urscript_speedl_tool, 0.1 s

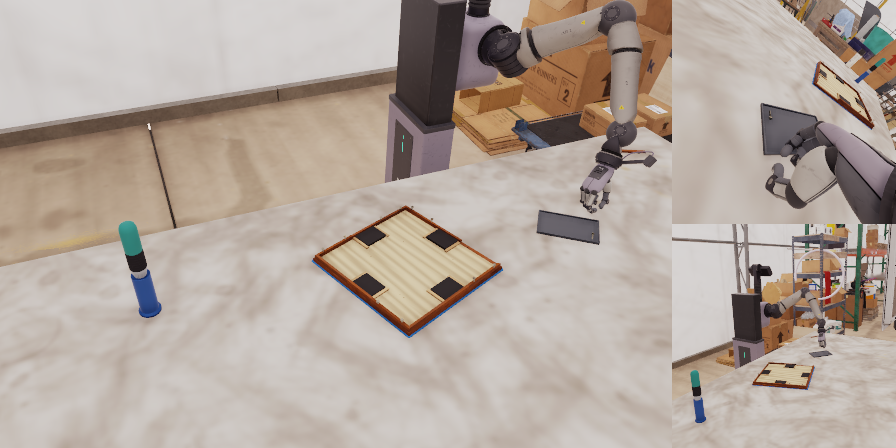R 662 890 1204, 18 97 -15, -85 8 -52, 5, tips 14 27 90, 15 52 91, 5 37 62, -8 34 55. Base. Camera 914, 0 61 79, 100 0 0

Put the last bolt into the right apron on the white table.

speedl(in_tool([0.070, 0.102, 0.019, -0.16, 0.11, 0.77]), a=5)
rq_move(240)
set_thumb([0.000, 0.000, 0.000])
set_index([0.000, 0.000, 0.000])
set_middle([0.000, 0.000, 0.000])
set_ring([0.000, 0.000, 0.000])
set_base([0.000, 0.000, 0.00])
